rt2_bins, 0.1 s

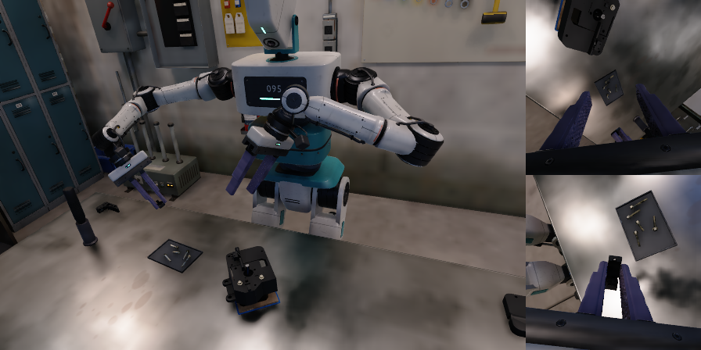R 410 -322 129, -4 53 -85, 78 -51 -36, 19. L 453 27 269, 30 -48 -82, 87 -22 45, 68. Base. Camera 1071 412 703, -78 -40 -48, -41 91 -9

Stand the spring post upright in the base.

0 132 144 134 138 131 122 233 128 128 127 128 128 128 119 128 128 128
